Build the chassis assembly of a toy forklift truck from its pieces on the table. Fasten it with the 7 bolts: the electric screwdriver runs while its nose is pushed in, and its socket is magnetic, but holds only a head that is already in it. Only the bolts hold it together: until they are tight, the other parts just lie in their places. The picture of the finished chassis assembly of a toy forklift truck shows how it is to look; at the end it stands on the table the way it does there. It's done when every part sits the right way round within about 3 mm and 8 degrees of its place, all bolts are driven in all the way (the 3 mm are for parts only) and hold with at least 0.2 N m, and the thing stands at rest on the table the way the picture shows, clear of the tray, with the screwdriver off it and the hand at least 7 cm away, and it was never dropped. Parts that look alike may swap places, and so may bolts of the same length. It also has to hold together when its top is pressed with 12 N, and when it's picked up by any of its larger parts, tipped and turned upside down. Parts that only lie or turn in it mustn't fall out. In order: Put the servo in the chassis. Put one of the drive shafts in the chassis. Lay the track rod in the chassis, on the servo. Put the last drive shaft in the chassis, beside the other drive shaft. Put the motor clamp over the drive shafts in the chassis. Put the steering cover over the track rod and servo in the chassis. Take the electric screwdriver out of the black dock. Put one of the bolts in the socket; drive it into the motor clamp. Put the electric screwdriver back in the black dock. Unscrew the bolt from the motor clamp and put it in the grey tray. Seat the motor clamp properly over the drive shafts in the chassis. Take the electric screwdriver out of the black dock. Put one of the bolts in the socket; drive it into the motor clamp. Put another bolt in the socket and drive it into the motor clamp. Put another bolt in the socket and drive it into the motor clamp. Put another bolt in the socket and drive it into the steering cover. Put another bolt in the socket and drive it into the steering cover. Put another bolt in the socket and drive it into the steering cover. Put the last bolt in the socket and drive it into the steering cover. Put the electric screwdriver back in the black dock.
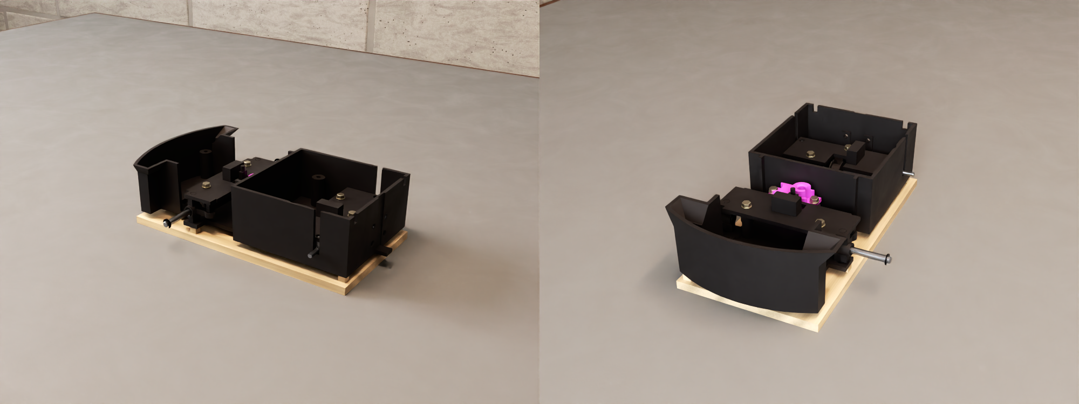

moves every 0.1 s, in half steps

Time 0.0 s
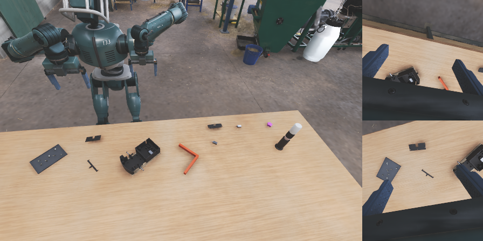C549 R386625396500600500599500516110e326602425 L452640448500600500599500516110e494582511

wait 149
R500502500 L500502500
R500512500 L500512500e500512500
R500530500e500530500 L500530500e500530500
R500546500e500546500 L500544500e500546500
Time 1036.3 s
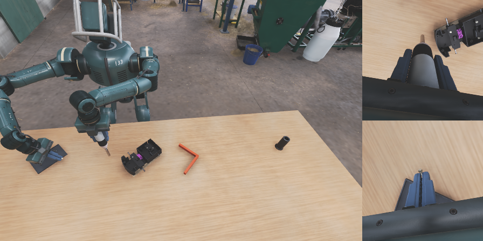C549 R354709355540591513495517402001e291639408 L419658353500600500599500515037e463621411

R577486496505488466500
R580488497502488465500
R579488500502488465500
R578486498502490465500
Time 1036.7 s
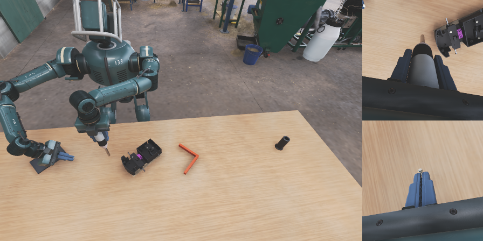C549 R372705355561577520508519402001e296643404 L419658353500600500599500515037e464621411

R578486498500490466500
R577486496500490466500
R577484496500490464500
R575486497500492464500
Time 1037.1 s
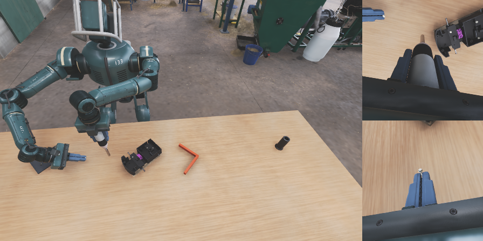C549 R388702354577559525520515403001e304651400 L419658353500600500599500515037e464621411

R574486495500492464500
R577484496498492465500
R580484497498494465500
R577482496498496465500
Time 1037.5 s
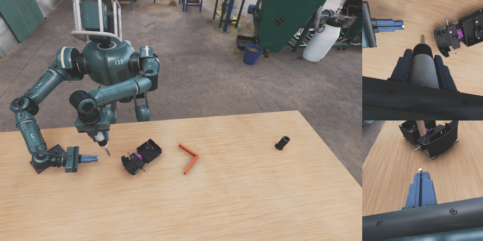C549 R405699353588538529529507404001e313660397 L419658353500600500599500515037e464621411

R570482495498496465500
R556486496499496471500
R544490498499498480500
R524494499499500489500
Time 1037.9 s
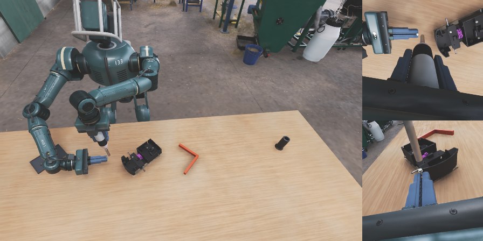C549 R416696352592522531532501405001e324667396 L419658353500600500599500515037e464621411

hold
hold
hold
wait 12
L497498499
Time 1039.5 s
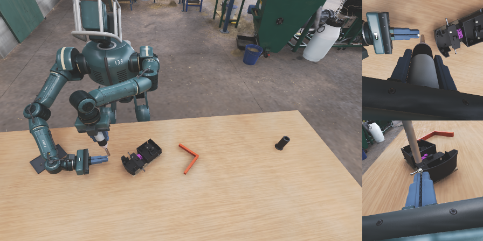C549 R417696352593521531532500405001e325668396 L419658353500600500599500515037e464621411

L489500497
L484502495
L487506497
R500498500 L495506498
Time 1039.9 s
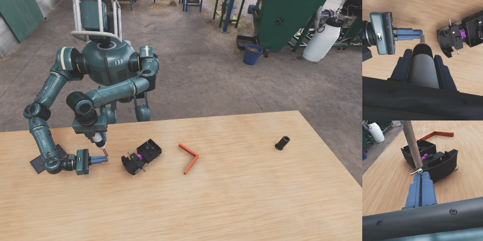C549 R417696352593520531532500405001e325668396 L416659352500600500599500515037e461621411

L498506501
L498504501500490500500
L500502500500452500500
L500500500500416500500
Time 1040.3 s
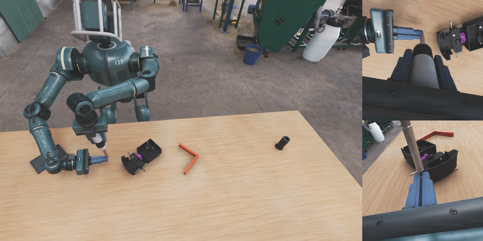C549 R417696352593521531532500405001e325668395 L416660352500600500595500530037e461622410

L498500501500402500500
L498498501500398500500
L500498500500396500500
L499498498500398500500
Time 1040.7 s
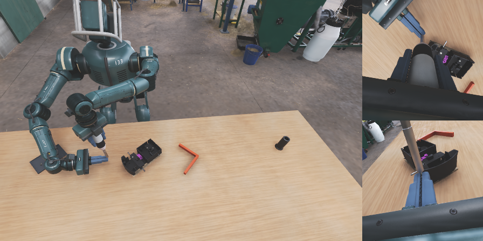C549 R417696352593521531532500405001e325668395 L416660352500600500549500587037e461621411

L499498498500396500500
L500500500500410500500
L500502500500460500500
L500502500500508500500
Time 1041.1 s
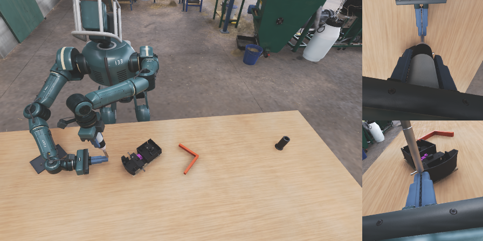C549 R417696352593521531532500405001e325668395 L416660352500600500494500600037e460621411

L498502501500512500500
L499500503500500500500
L501496502
hold
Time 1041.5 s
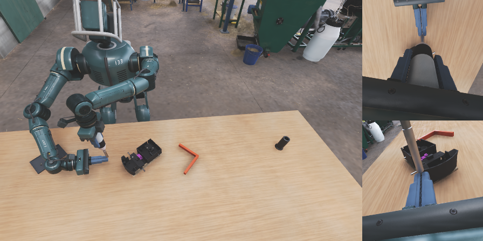C549 R417696352593521531532500405001e325668396 L416660352500600500498500600037e461621411

L500496500
hold
hold
hold
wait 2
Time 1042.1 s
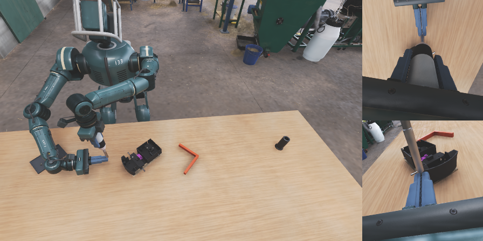C549 R417696352593521531532500405001e325668395 L416660351500600500498500600037e460621411

L501494502
hold
hold
hold
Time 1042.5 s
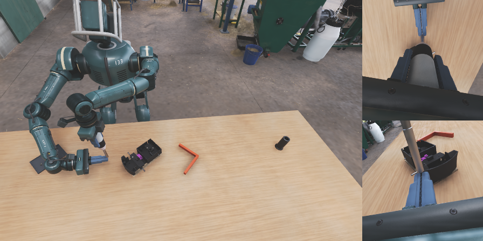C549 R417696352593520531532500405001e325668395 L416660352500600500498500600037e461621411

hold
hold
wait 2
L498498501
R500504500500500500514 L498500501
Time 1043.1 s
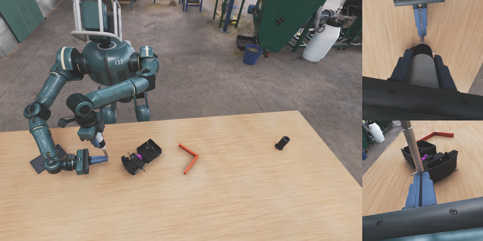C549 R417696352593520531532500405001e325668396 L416660352500600500498500600037e461621411

R500502500500500500507
hold
hold
L500496500
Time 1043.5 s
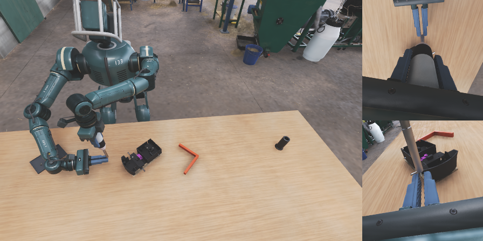C549 R417696352593520531532500405007e325668396 L416660352500600500498500600037e460621411

L502484499500502500500
R503500501 L506472499500506500500
R516502496500502500500e512494496 L516476501500518500500
R536504491500506500500 L528488501500530500500
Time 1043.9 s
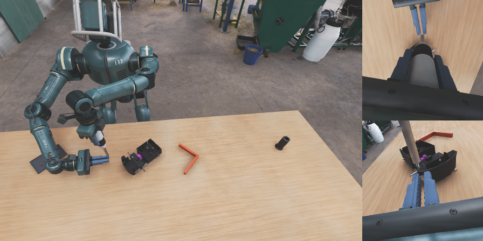C549 R418696351593520530531500405007e326668395 L418656352500600500505500600037e460619411

R562504481500512500500 L534494500500534500500
R581506474500516500500 L534496500500536500500
R591506471498518501500 L532498501500538500500
R590508474498518501500 L532498501500536500500
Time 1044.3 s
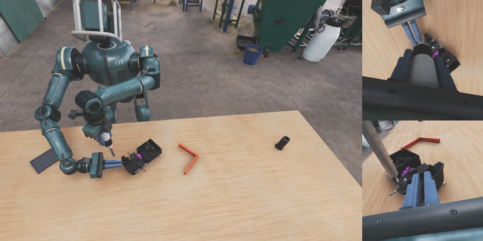C549 R436698346596521519520500402007e338669394 L426656351500600500535500594037e467619412

R582508476500516500500 L532496501500536500500
R565510478500514500500 L532496501500536500500
R538514487 L532496501500536500500
R517516494500504500500 L531498500500536500500
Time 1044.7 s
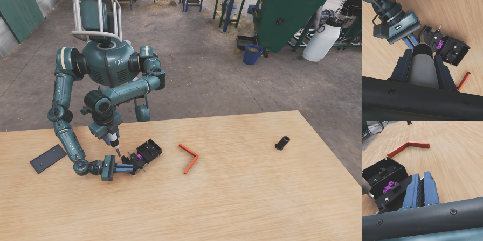C549 R448701342597521512512500401007e352669395 L433656352500600500559500581037e472620413

L531498500500536500500
R500504500 L532498501500538500500
L534498500500538500500
R500504500 L533498499500536500500
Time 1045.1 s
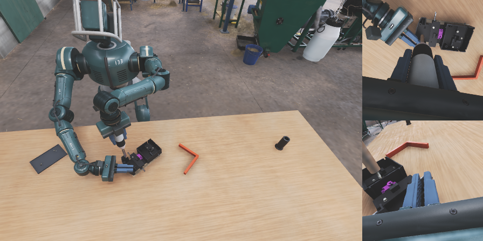C549 R448701342597520511512500401007e353670395 L439656352499600500577500564037e477620414

L534498500500536500500
L533498503499536498500
L535498502499536498500
L536498500502536499500
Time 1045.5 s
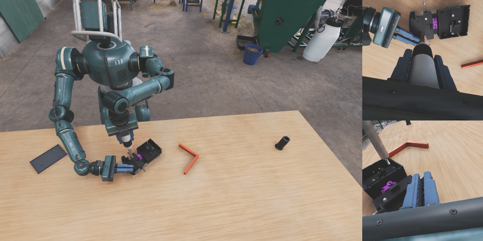C549 R448701342597520511512500401007e354670395 L447656352500600500593500537037e482621415

L534500500502536499500
L531508500500534500500
L521524501500524500500
L510542502500512500500
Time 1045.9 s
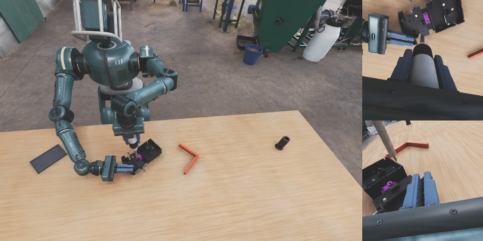C549 R448701342597520511512500401007e353670395 L452660352500600500599500517037e486623416

L503548501
L501546502
L500540500
L500532500
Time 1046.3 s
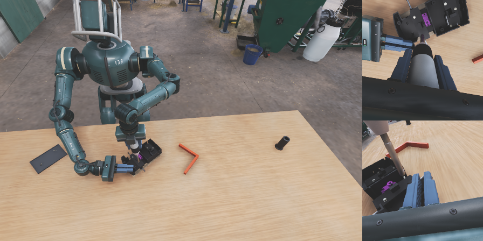C549 R448701342597520511512500401007e353670395 L453669352500600500599500516037e489628417

L498516501
L500504500
hold
L500498500501502502500
hold
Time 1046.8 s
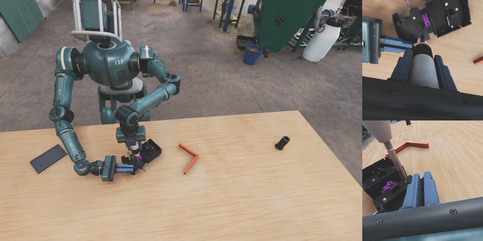C549 R448701342597520511512500401007e354670395 L452671352500600500599500516037e490629417

L500498500500500500500
hold
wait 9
L501498497
L502500495
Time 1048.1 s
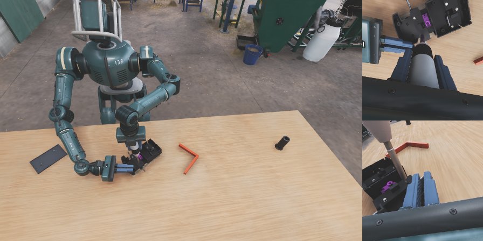C549 R448701342597520511512500401007e354670395 L453671352500600500599500516037e489629416

L502500495
L502500495
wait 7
L500498500
hold
hold
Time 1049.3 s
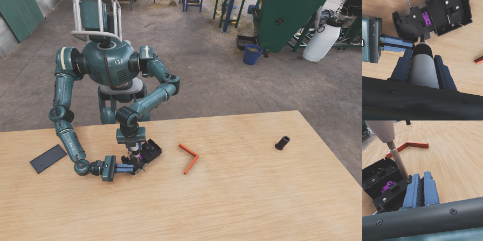C549 R448701342597520511512500401007e354670395 L453672351500600500599500516037e489630416

L499500503
L499504503
L498506501
L500504500
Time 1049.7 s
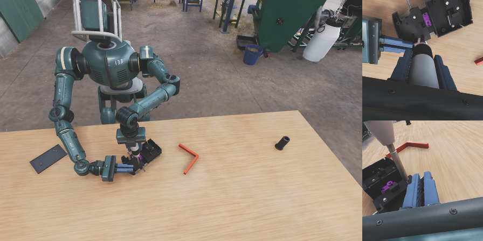C549 R448701342597520511512500401007e354670395 L453672352500600500599500516037e489630416

L500504500
L500504500
L499504498
L499502498
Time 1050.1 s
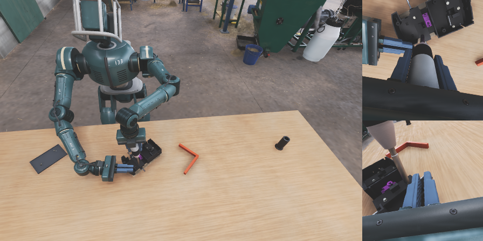C549 R448701342597520511512500401007e354670395 L452674352500600500599500516037e489631416

L500502500
hold
R500500500500500500500 L500498500
hold
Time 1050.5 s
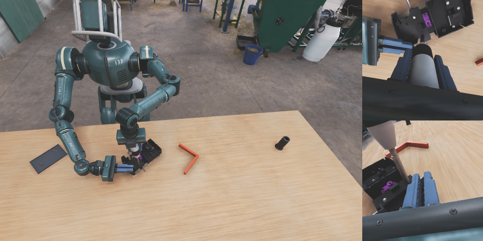C549 R448701342597520511512500401007e353670395 L452674352500600500599500516037e489631416

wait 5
L500500500
L500502500
L500506500
L500508500
hold
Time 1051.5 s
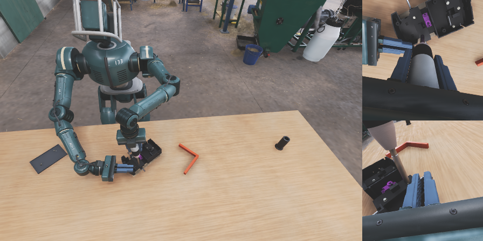C549 R448701342597520511512500401007e353670395 L452674352500600500599500516037e489631416

hold
L500508500
hold
hold
hold
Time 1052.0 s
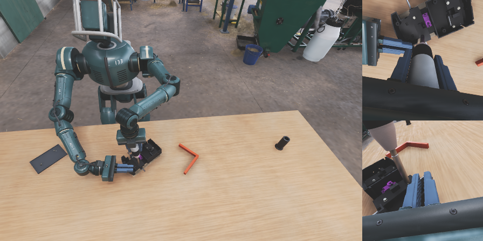C549 R448701342597520511512500401007e353670395 L452674352500600500599500516037e489631416

L499508498
hold
L500508500
L500508500
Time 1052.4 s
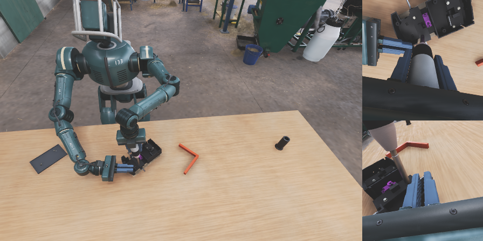C549 R448701342597520511512500401007e353670395 L452675352500600500599500516037e489631416

hold
hold
L500508500
hold
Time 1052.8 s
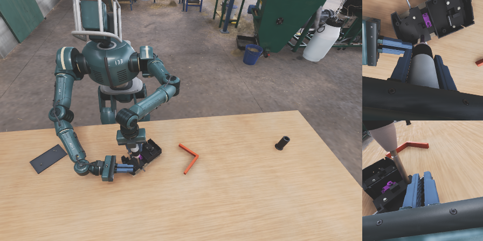C549 R448701342597520511512500401007e353670395 L452675352500600500599500516037e489631416

hold
L499508498
hold
L500508500
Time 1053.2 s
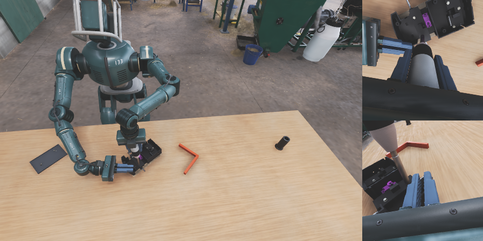C549 R448701342597520511512500401007e353670395 L452675352500600500599500516037e489631416

hold
Le502518499
hold
hold
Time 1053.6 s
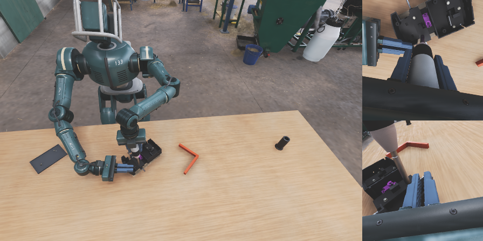C549 R448701342597520511512500401007e353670395 L452675352500600500599500516037e489633416

L500508500
hold
hold
hold
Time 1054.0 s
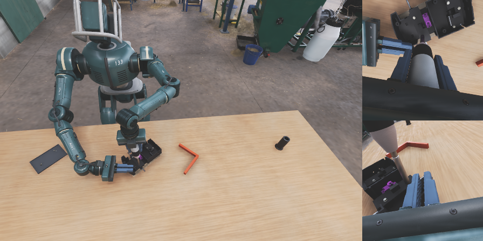C549 R448701342597520511512500401007e353670395 L452675352500600500599500516037e489633416

hold
L499508498
hold
hold
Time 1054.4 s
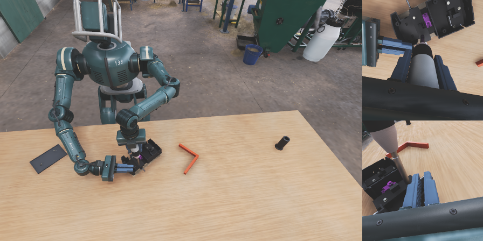C549 R448701342597520511512500401007e353670395 L452675352500600500599500516037e489633416

L500508500
hold
hold
hold
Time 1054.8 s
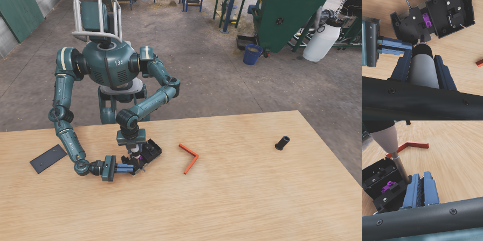C549 R448701342597520511512500401007e353670395 L452675352500600500599500516037e489633416

L500508500
hold
hold
L499508498
